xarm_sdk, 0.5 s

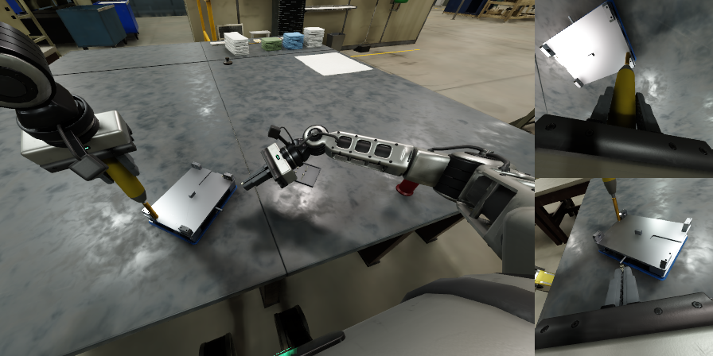R 443 -77 84, 0 88 -47, 100 0 0, 2. L 444 165 202, 29 6 -96, -18 98 1, 34. Base. Head -18 47. Camera 115 -25 457, 65 -21 -73, -31 -95 0
right.set_servo_cartesian([442.8, -77.2, 84.3, 179.4, -61.7, 90.8])
right.set_gripper_position(13)
left.set_servo_cartesian([443.6, 165.0, 202.5, 179.7, 17.1, -169.6])
left.set_gripper_position(260)
base.move(0.0, 0.0, 0.0)
head.move(-18.2, 46.9)

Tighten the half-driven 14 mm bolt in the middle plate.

right.set_servo_cartesian([443.1, -77.1, 84.2, 179.4, -61.7, 90.8])
right.set_gripper_position(0)
left.set_servo_cartesian([443.7, 165.0, 198.3, 179.7, 17.0, -169.6])
left.set_gripper_position(0)
head.move(-18.1, 46.9)
